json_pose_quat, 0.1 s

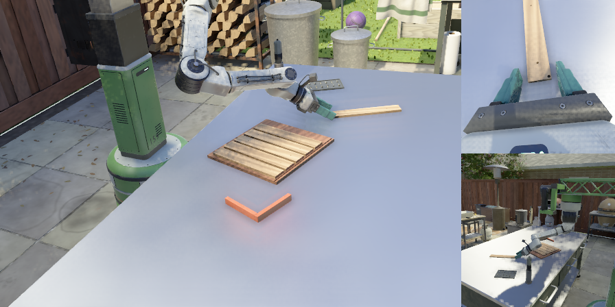R 783 37 780, 72 38 -57, 47 -88 0, 62. Base. Camera 1254 -1514 1559, -44 75 -50, 89 45 -10
{"arm": {"position": [0.783, 0.037, 0.780], "rotation": [0.111, -0.861, -0.213, -0.448], "gripper": 0.062}, "base": [0.000, 0.000, 0.000]}

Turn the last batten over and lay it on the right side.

{"arm": {"position": [0.784, 0.037, 0.780], "gripper": 0.037}}
